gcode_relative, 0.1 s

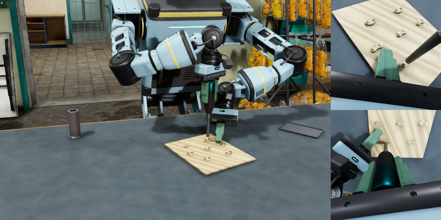R 478 -25 171, -1 0 -100, 50 -86 0, 35. L 500 9 22, 71 -40 -58, -50 -87 0, 0. Base. Camera 1534 -445 513, -92 23 -32, 24 97 0

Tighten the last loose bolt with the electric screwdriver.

T1 G91 G1 X-0.6 Y1.6 Z-0.5 A0.0 B0.0 C0.0 S24.9
T2 G91 G1 X0.1 Y0.1 Z-0.5
